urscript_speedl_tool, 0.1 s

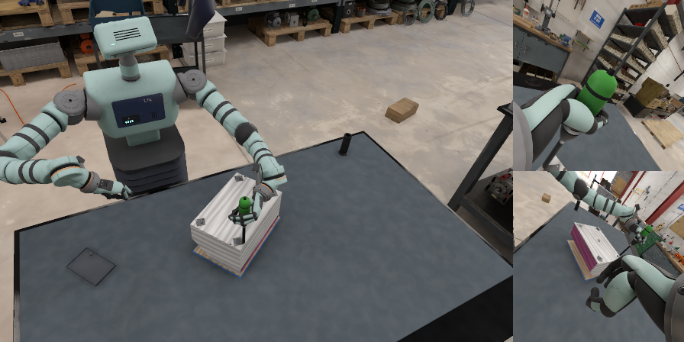R -392 855 747, 0 98 21, 100 -1 7, 4, tips 15 28 90, 15 52 91, 6 36 62. L -31 831 666, -92 22 -33, -36 -7 93, 0, tips 12 -34 103, 17 -39 103, 4 -37 101. Base. Camera 1151, 4 69 72, 100 -5 0

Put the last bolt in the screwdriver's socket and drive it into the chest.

speedl(in_tool([0.000, 0.000, 0.000, 0.00, 0.00, 0.00]), a=5) # right
rq_move(243) # right
set_thumb([0.000, 0.000, 0.000]) # right
set_index([0.000, 0.000, 0.000]) # right
set_middle([0.000, 0.000, 0.000]) # right
speedl(in_tool([0.128, 0.018, -0.032, 0.00, 0.00, 0.00]), a=5) # left
rq_move(255) # left
set_thumb([0.000, 0.000, 0.000]) # left
set_index([0.000, 0.000, 0.000]) # left
set_middle([0.000, 0.000, 0.000]) # left
set_base([0.000, 0.000, 0.00])
